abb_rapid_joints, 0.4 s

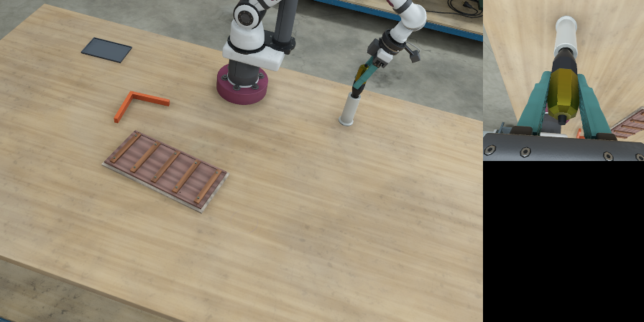R joints -89 33 90 -28 90 150, 17 358 926, 2 -33 -94, 100 4 0, 33. Camera 1196 291 1781, -65 -14 -75, -31 95 9
MoveAbsJ [-88.5,33.2,90.3,-28.0,90.3,150.2], vmax, fine, tool0;
g_MoveTo 33.4;

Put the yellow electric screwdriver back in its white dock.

MoveAbsJ [-88.4,33.8,91.3,-27.2,88.0,151.1], vmax, fine, tool0;
g_MoveTo 23.3;
